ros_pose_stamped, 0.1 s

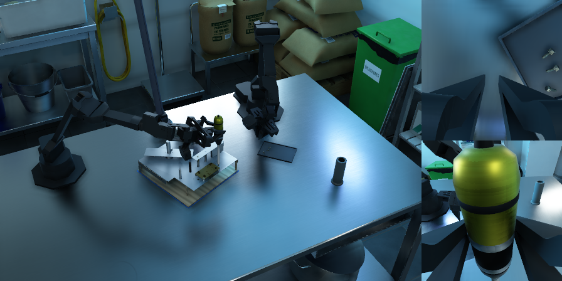R 406 91 259, -5 95 -32, 100 6 1, 34. L 271 338 46, -20 -14 -97, 97 14 -22, 13. Camera 1635 -504 1308, -71 32 -63, 42 91 -1
right_pose: {position: {x: 0.4060, y: 0.0909, z: 0.2586}, orientation: {x: -0.556, y: -0.591, z: -0.404, w: 0.423}}
right_gripper: {position: 0.0340}
left_pose: {position: {x: 0.2705, y: 0.3376, z: 0.0463}, orientation: {x: -0.646, y: -0.754, z: 0.118, w: 0.029}}
left_gripper: {position: 0.0127}

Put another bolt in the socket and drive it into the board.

right_pose: {position: {x: 0.4062, y: 0.0908, z: 0.2586}, orientation: {x: -0.556, y: -0.590, z: -0.404, w: 0.422}}
right_gripper: {position: 0.0293}
left_pose: {position: {x: 0.2847, y: 0.3485, z: 0.0412}, orientation: {x: -0.733, y: -0.676, z: 0.071, w: 0.014}}
left_gripper: {position: 0.0122}
